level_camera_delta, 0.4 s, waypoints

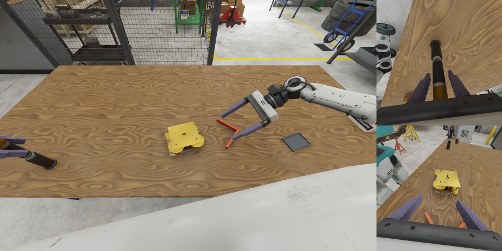R 177 450 327, -75 64 -16, -21 0 98, 110. L -614 428 214, 43 81 39, -67 0 74, 55. Base. Head -12 54. Camera 579, 0 81 59, 100 0 0

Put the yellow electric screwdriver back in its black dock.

R500500500 L498500499500500500505 B500500500
